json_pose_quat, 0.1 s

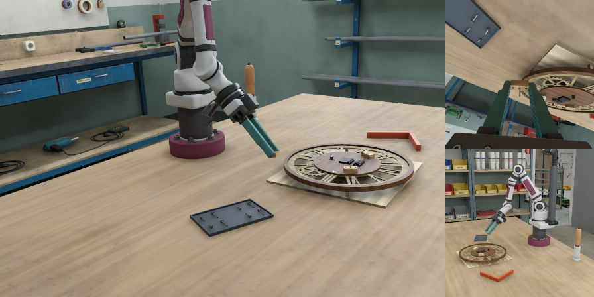R 367 -118 100, 67 9 -74, -34 92 -20, 31. Camera 939 -892 428, -65 69 -31, 74 67 -6
{"arm": {"position": [0.367, -0.118, 0.100], "rotation": [0.362, -0.198, 0.910, -0.031], "gripper": 0.031}}

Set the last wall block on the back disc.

{"arm": {"position": [0.382, -0.066, 0.098], "rotation": [0.341, -0.165, 0.925, -0.027], "gripper": 0.000}}
